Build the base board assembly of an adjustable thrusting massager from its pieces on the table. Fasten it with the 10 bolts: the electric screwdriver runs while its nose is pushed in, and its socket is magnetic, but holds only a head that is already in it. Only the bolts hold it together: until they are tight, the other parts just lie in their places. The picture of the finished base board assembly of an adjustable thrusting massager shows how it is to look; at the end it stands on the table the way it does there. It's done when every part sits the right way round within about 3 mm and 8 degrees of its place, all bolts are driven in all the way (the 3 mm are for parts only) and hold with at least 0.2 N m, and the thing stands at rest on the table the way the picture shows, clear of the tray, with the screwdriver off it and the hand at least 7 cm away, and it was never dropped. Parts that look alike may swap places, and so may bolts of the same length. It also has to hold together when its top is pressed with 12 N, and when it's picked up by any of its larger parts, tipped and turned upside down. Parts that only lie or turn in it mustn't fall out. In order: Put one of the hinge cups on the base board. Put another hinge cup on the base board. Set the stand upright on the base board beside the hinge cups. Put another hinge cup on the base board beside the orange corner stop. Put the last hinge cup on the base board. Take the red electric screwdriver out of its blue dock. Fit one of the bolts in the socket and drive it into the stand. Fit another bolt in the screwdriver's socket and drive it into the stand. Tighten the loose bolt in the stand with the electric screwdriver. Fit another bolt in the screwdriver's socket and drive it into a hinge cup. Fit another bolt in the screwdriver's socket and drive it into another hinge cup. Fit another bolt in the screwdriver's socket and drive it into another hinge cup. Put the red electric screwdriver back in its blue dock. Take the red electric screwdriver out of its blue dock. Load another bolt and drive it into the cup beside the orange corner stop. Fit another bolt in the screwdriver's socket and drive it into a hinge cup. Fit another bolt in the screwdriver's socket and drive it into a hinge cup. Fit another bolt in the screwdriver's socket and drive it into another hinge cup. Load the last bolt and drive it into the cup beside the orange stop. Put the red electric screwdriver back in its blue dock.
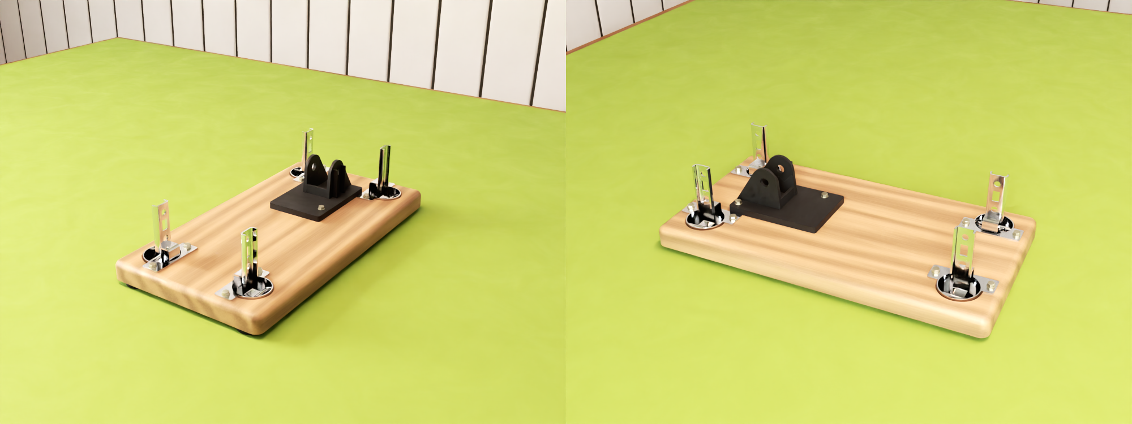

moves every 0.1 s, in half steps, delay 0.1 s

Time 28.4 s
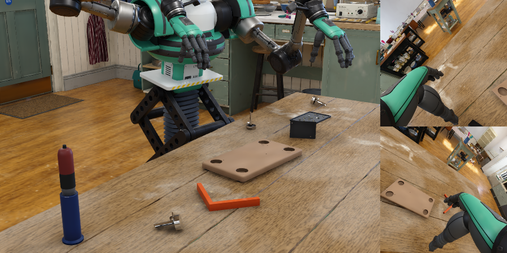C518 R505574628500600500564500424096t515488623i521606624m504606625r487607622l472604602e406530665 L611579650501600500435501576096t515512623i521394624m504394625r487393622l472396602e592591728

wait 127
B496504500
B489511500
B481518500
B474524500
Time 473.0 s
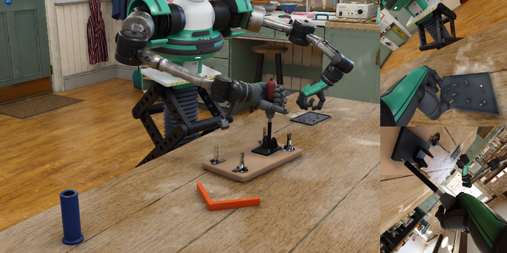C518 R577605613593511464533523591000t535562603i520536570m505535571r491530567l478529567e457567649 L616640718502600507597500476004t517467606i518440608m506457574r490460566l479461559e619575783

hold
hold
R499500503
R499496503l500509478
R499494503
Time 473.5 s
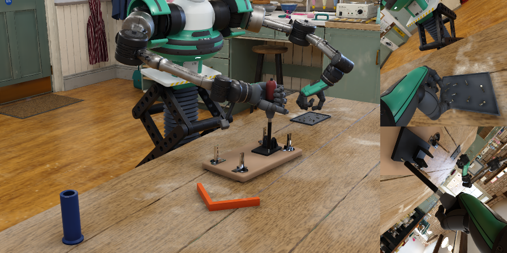C518 R577605613593511464533523591000t535562603i520536570m505535571r491530567l478529567e457567649 L616640718502600507597500476004t517467606i518440608m506457574r490460566l479461559e619575783

hold
hold
R498498501
R499502498
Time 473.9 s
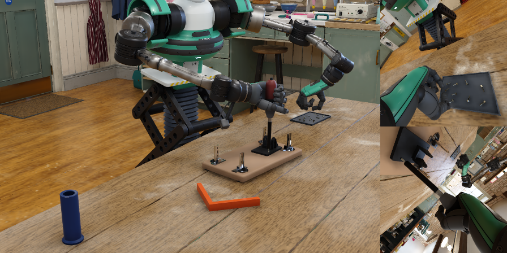C518 R577605613593511464533523591000t535562603i520536570m505535571r491530567l478529567e457567649 L616640718502600507597500476004t517467606i518440608m506457574r490460566l479461559e619575783

R499504498
R500504500
Rl501510478
hold
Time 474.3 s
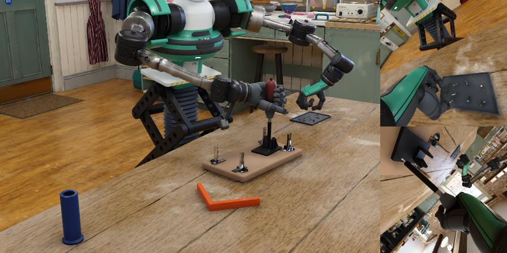C518 R577605613593511464533523591000t535562603i520536570m505535571r491530567l478529567e457567649 L616640718502600507597500476004t517467606i518440608m506457574r490460566l479461559e619575783

hold
Rr499511483
Rl500509478
hold
R498500501
R498496501
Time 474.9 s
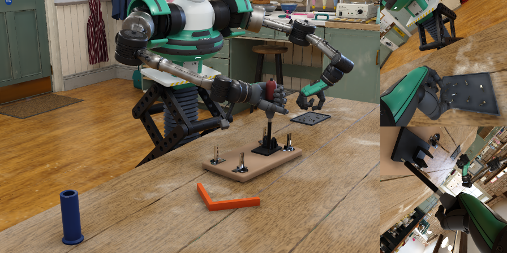C518 R577605613593511464533523591000t535562603i520536570m505535571r491530567l479529567e457567649 L616640718502600507597500476004t517467606i518440608m506457574r490460566l479461559e619575783

R500490500
R500488500
R499490503
hold
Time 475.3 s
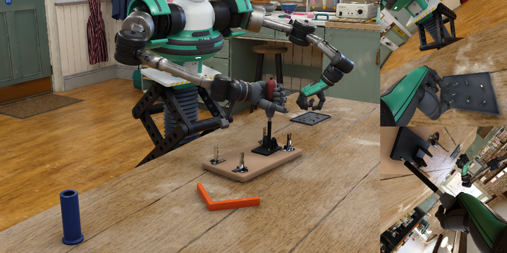C518 R577604613593511464533523591000t535562603i520536570m505535571r491530567l479529567e457566649 L616640718502600507597500476004t517467606i518440608m506457574r490460566l479461559e619575783

Rl499509478
hold
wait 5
Rl500509478
hold
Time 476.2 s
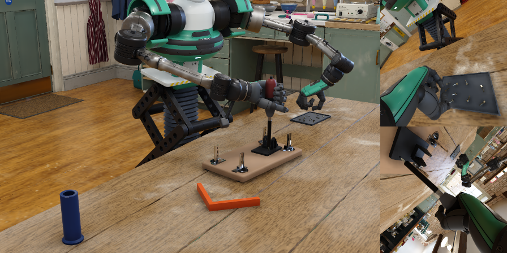C518 R577604613593511464533523591000t535562603i520536570m505535571r491530567l478529567e457566649 L616640718502600507597500476004t517467606i518440608m506457574r490460566l479461559e619575783

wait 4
R500500500
R500502500
R498504501
hold
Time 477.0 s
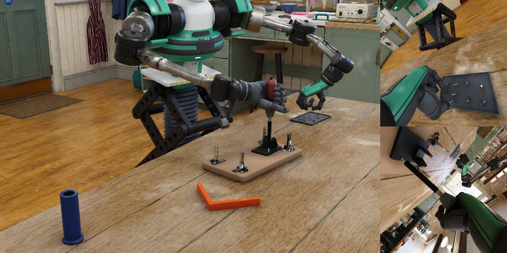C518 R577605613593511464533523591000t535562603i520536570m505535571r491530567l478529567e457566649 L616640718502600507597500476004t517467606i518440608m506457574r490460566l479461559e619575783

R498502501
hold
R501502502
R500504500
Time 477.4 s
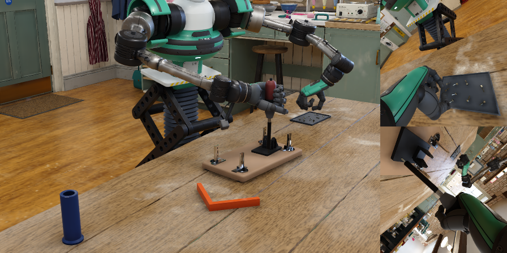C518 R577605613593511464533523591000t535562603i520536570m505535571r491530567l478529567e457567649 L616640718502600507597500476004t517467606i518440608m506457574r490460566l479461559e619575783

R498506501
hold
hold
hold
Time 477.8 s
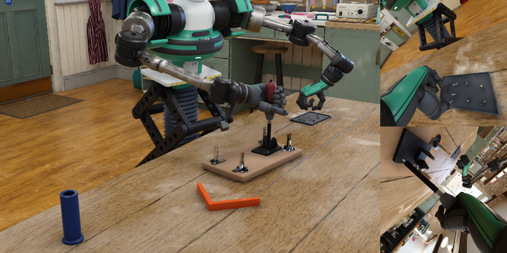C518 R577606613593511464533523591000t535562603i520536570m505535571r491530567l478529567e457567649 L616640718502600507597500476004t517467606i518440608m506457574r490460566l479461559e619575783

Rl501510478
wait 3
Rr498511484l500509478
R499498503
R498498504
R497496502
R497496502l500509478
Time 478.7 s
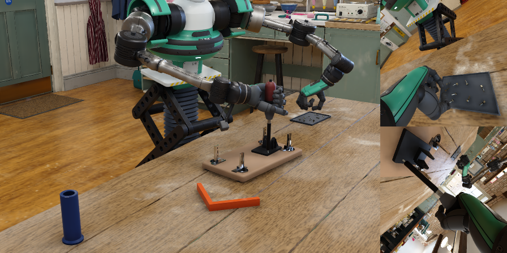C518 R577606613593511464533523591000t535562603i520536570m505535571r491530568l479529567e457567649 L616640718502600507597500476004t517467606i518440608m506457574r490460566l479461559e619575783

R498498504
R498498504
R497498502
R497498502l499509478
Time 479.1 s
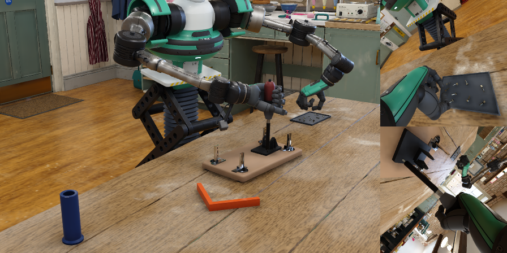C518 R576606614593511464533523591000t535562603i520536570m505535571r491530568l479529567e456567650 L616640718502600507597500476004t517467606i518440608m506457574r490460566l479461559e619575783

R498498504
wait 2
R498498501r499510483
hold
Rl500509478
hold
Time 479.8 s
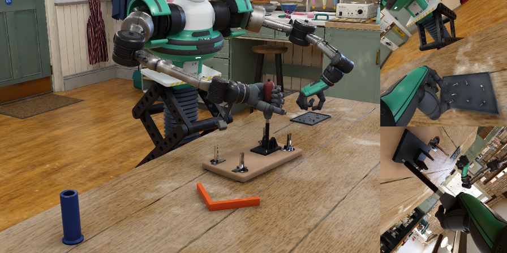C518 R576606614593511464533523591000t535562603i520536570m505535571r491530567l478529567e455567650 L616640718502600507597500476004t517467606i518440608m506457574r490460566l479461559e619575783

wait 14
Rm500507484l501510478
hold
hold
Ri500508487
Rl500509478
hold
hold
hold
Rl500509478
hold
Rl499509478
Ri501508487
hold
hold
hold
R501498502
R501500502
R500502500
R500504500l500509478
R500504500
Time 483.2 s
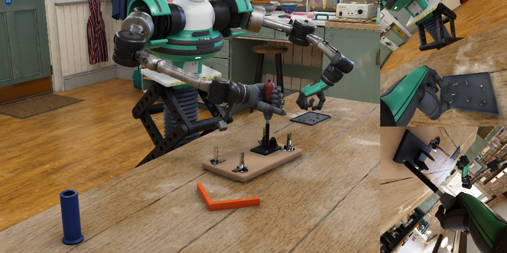C518 R576607614593511464533523591000t535562603i520536570m506535571r491530567l478529567e455568650 L616640718502600507597500476004t517467606i518440608m506457574r490460566l479461559e619575783

R500502500
Ri501509488
Rm500507483
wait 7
R496502500
hold
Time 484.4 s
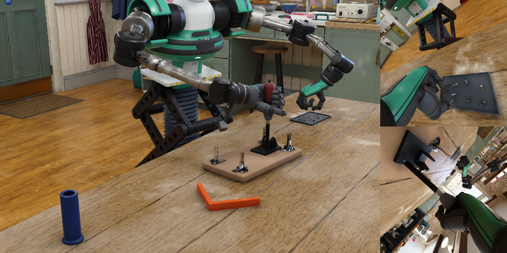C518 R576607614593511464533523591000t535562603i520536570m506535571r491530567l478529567e456568650 L616640718502600507597500476004t517467606i518440608m506457574r490460566l479461559e619575783

Rr499510482
Rl501510478
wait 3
Rl500509478
R500502500
R503502498
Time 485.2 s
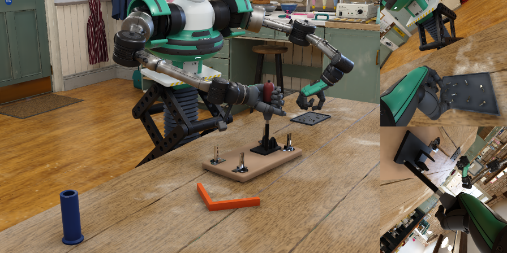C518 R576607614593511464533523591000t535562603i520536570m506535571r491530567l479529567e456568650 L616640718502600507597500476004t517467606i518440608m506457574r490460566l479461559e619575783

R506502499
hold
hold
R500502500r498511483l499509478
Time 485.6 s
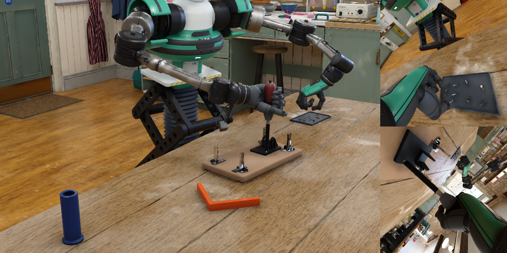C518 R576607614592512464533523592000t535562603i520536570m506535571r491530567l479529567e456567650 L616640718502600507597500476004t517467606i518440608m506457574r490460566l479461559e619575783

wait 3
Rm499507483
R498506501
R498508501
R498508501
hold
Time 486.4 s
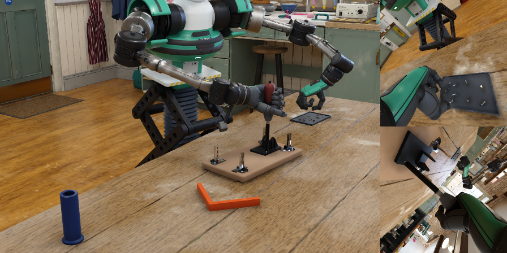C518 R576608614592512464533524592000t535562603i520536570m505535571r491530567l478529567e456568650 L616640718502600507597500476004t517467606i518440608m506457574r490460566l479461559e619575783

Rl500509478
hold
Rm500507483r499511483
hold
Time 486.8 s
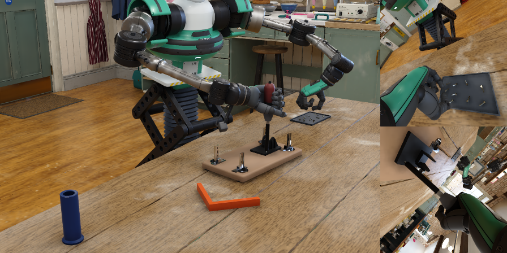C518 R576608614592512464533524591000t535562603i520536570m505535571r491530567l478529567e456568650 L616640718502600507597500476004t517467606i518440608m506457574r490460566l479461559e619575783

hold
Rl501510478
hold
hold
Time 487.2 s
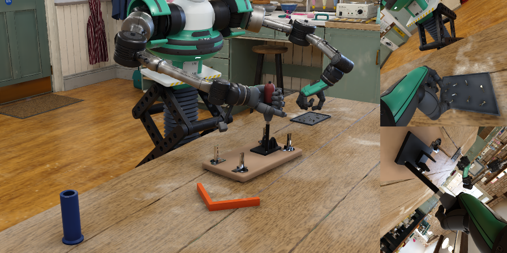C518 R576608614592512464533524591000t535562603i520536570m505535571r491530567l479529567e456568650 L616640718502600507597500476004t517467606i518440608m506457574r490460566l479461559e619575783

Rm500507483
hold
Rl500509478
hold
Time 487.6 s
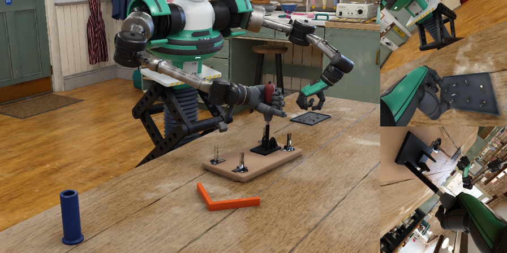C518 R576608614593512464533524591000t535562603i520536570m505535571r491530567l479529567e456568650 L616640718502600507597500476004t517467606i518440608m506457574r490460566l479461559e619575783

hold
hold
R498500501
R498498501m501507484
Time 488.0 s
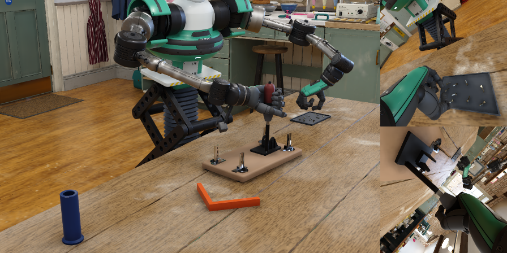C518 R576608614593512464533524591000t535562603i520536570m505535571r491530567l479529567e456568650 L616640718502600507597500476004t517467606i518440608m506457574r490460566l479461559e619575783

hold
R498500501l499509478
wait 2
Rr499511484
Rm500507483
R498498501
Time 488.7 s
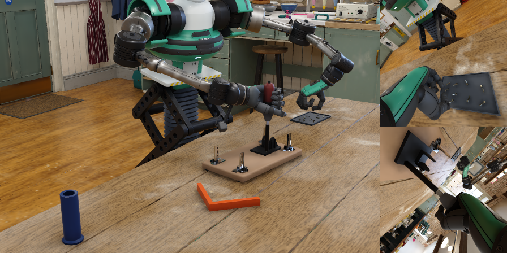C518 R576608614593511464533524591000t535562603i520536570m506535571r491530567l478529567e456568650 L616640718502600507597500476004t517467606i518440608m506457574r490460566l479461559e619575783

R499478503
R500452500
R500450500m499507484l500510479
R499476503
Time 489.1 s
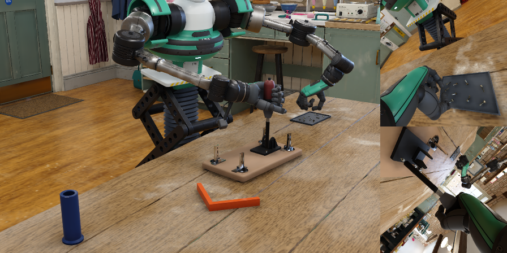C518 R576603614593511464533524591000t535562603i520536570m506535570r491530568l479528566e455566649 L616641718502600507597500476004t517467606i518440608m506457574r490460566l479461559e619575783

Ri500508487r499510483
hold
hold
Ri501508487
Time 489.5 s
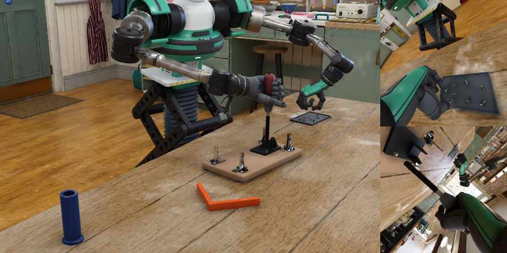C518 R576601614593511464533523591000t535562603i519536570m505535570r491530568l479528566e454565649 L616640718502600507597500476004t517467606i518440608m506457574r490460566l479461559e619575783

hold
hold
hold
Rr498510483
hold
hold
Rr499510482
Rm500507485
hold
hold
hold
hold
hold
hold
hold
Ri501507486
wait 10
Rm500508486
hold
hold
hold
hold
hold
hold
Ri501508487r499510481
Rm500507485
Rl500510480
hold
hold
Rr499510482
Rm499507484
hold
hold
hold
hold
hold
Rm500506484
hold
hold
hold
hold
Rl499510480
Rm500507483
hold
hold
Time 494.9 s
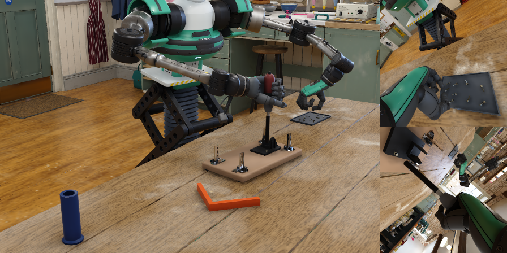C518 R576601614593511464533523591000t535562603i520536570m505535570r491530567l479528566e454565649 L616640718502600507597500476004t517467606i518440608m506457574r490460566l479461559e619575783

Rm500507484
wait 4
Rr498510482
hold
hold
Rl500511481
hold
Rm500507485r499510482
hold
hold
hold
Rm499507485
hold
hold
Rl499510480
hold
hold
L496506509500494500500
L491518521500486500500
Ri501508488 L486528531500480500500
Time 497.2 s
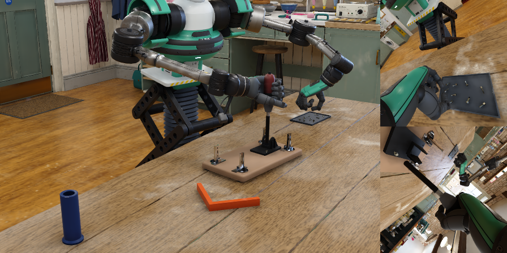C518 R576601614593511464533523591000t535562603i520536570m505535570r491530567l479528566e454565649 L615642719502600507598500478004t517467606i518440608m506457574r490460566l479461559e619575784

L480534534500476500500
L485534527498482501500
L495532515498490501500
L500520504
